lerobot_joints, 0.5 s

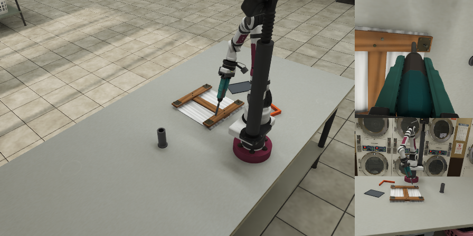R joints 36 14 126 3 65 -67, 244 -87 151, -1 38 -93, 2 93 38, 27. Camera -442 906 975, 55 -55 -62, -73 -68 -5
{"j1.pos": 35.8, "j2.pos": 14.3, "j3.pos": 126.2, "j4.pos": 3.4, "j5.pos": 64.9, "j6.pos": -67.1, "grip.pos": 34}

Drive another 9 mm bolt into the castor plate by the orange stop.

{"j1.pos": 40.6, "j2.pos": 13.2, "j3.pos": 120.3, "j4.pos": -6.3, "j5.pos": 60.3, "j6.pos": -42.5, "grip.pos": 0}
